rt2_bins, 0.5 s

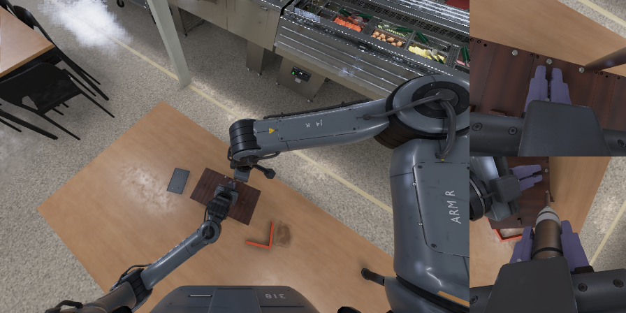R 384 -35 343, -1 -3 -100, 96 -27 0, 34. L 376 15 173, 58 -21 -78, -33 -94 1, 8. Base. Head 0 68. Camera 217 0 941, 38 0 -93, 0 -100 0

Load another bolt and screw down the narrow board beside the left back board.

0 129 130 136 130 130 130 255 129 134 144 126 128 130 231 128 128 128 128 128
